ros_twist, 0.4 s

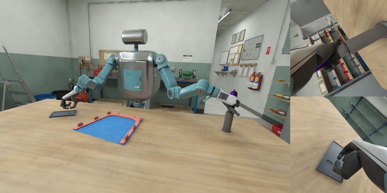R 626 -212 31, 7 5 -100, 64 -77 1, 0, tips 18 37 106, 19 58 108, 7 43 74. L 320 786 153, -65 66 -36, -72 -70 2, 0, tips 66 -95 79, 21 -30 76, 5 -27 63. Base. Camera 1187 598 353, -89 -40 -24, -42 91 4

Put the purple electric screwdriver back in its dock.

right_twist: {linear: {x: 0.000, y: 0.000, z: 0.000}, angular: {x: 0.00, y: 0.00, z: 0.00}}
right_gripper: {position: 0.000}
right_thumb: {thumb_x: 0.000, thumb_y: 0.000, thumb_z: 0.000}
right_index: {index_x: 0.000, index_y: 0.000, index_z: 0.000}
right_middle: {middle_x: 0.000, middle_y: 0.000, middle_z: 0.000}
left_twist: {linear: {x: 0.000, y: 0.001, z: -0.014}, angular: {x: 0.00, y: 0.00, z: 0.00}}
left_gripper: {position: 0.000}
left_thumb: {thumb_x: 0.000, thumb_y: 0.000, thumb_z: 0.000}
left_index: {index_x: 0.000, index_y: 0.000, index_z: 0.000}
left_middle: {middle_x: 0.000, middle_y: 0.000, middle_z: 0.000}
cmd_vel: {linear: {x: 0.000, y: 0.000}, angular: {z: 0.000}}
